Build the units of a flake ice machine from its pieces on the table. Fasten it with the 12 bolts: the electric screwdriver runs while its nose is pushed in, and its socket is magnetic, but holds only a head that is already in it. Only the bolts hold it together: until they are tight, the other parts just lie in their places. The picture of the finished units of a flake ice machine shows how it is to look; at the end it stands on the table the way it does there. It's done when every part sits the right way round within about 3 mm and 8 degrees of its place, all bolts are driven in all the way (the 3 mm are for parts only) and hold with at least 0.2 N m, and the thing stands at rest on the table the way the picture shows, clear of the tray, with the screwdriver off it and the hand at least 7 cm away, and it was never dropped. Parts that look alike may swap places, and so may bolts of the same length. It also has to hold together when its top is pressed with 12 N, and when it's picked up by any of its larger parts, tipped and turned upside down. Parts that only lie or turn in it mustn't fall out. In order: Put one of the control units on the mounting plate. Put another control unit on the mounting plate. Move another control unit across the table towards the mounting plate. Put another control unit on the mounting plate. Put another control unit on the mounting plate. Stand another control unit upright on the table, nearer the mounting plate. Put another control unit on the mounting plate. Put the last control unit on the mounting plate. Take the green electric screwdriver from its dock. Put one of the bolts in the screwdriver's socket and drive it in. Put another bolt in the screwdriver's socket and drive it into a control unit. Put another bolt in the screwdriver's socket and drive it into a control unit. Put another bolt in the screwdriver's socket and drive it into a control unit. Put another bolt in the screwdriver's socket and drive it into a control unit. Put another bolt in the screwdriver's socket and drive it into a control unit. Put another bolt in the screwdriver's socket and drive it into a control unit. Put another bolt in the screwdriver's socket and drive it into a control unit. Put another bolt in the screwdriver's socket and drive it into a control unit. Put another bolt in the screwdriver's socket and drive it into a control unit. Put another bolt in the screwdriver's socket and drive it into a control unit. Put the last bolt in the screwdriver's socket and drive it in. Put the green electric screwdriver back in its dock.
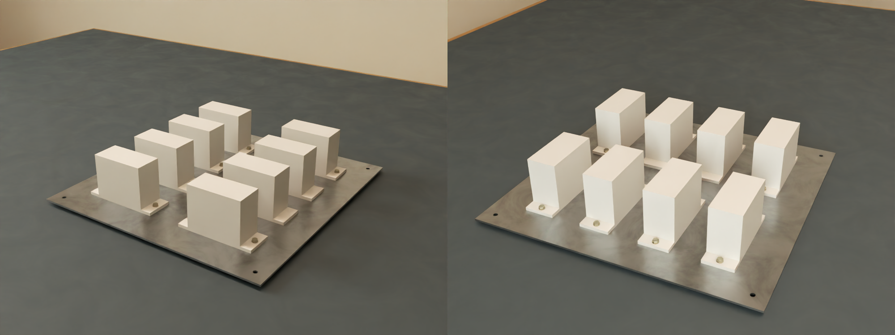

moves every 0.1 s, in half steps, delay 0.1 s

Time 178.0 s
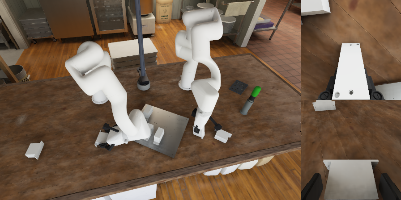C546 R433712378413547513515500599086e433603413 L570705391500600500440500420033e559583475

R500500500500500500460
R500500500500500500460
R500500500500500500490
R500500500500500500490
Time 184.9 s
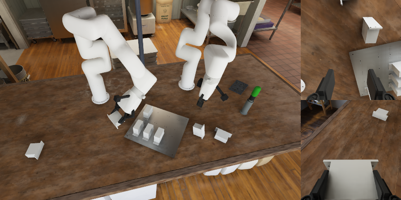C546 R458676388440560448434499575066e420577465 L572669412494600499439495421055e589579515

R551494524519450485500 L505486519503498490500
R553494522520448487500 L502494509
R554496521521448488500
R553500522524452489500
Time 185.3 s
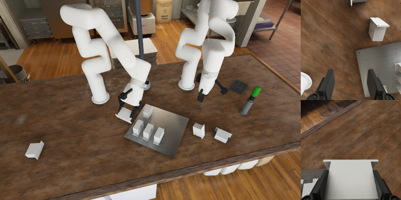C546 R470674394468572438410498544066e411578481 L573665416500600500440500420055e590581519

R553502522528454491500
R550506519532454493500
R548508519532454495500
R547508522533454500500
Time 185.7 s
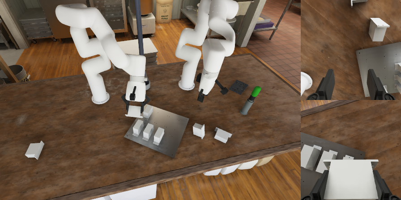C546 R481675399494585448400498509066e405578483 L573665416500600500440500420055e590580519

R548506523534454501500
R546506523534456504500
R543510523533456507500
R544512524534458511500
